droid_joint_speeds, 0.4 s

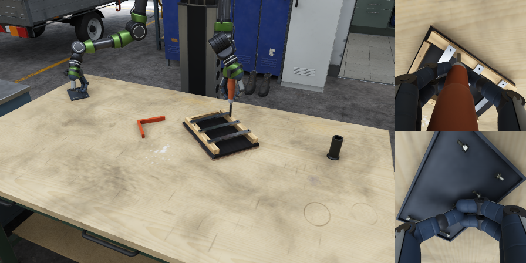R joints 36 10 76 35 -60 134, 517 -449 3, 3 14 -99, -100 -4 -3, 0, tips 0 -4 128, 12 4 129, -12 5 130. L joints 16 11 100 -34 -88 -125, 519 414 145, 1 1 -100, 22 98 1, 19, tips 0 16 144, 12 -20 146, -12 -20 146. Torso joints 658. Base. Camera 1759 776 764, -78 -33 -53, -39 92 0

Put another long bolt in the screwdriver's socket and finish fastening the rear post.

[0.01, -0.01, 0.08, -0.01, -0.06, 0.03, 1.00, 0.000, 0.000, 0.000, 0.000, 0.000, 0.000, 0.000, 0.000, 0.000, 0.00, 0.02, 0.12, 0.00, -0.10, -0.07, 0.96, 0.000, 0.000, 0.000, 0.000, 0.000, 0.000, 0.000, 0.000, 0.000, 0.001, 0.000, 0.000, 0.000]
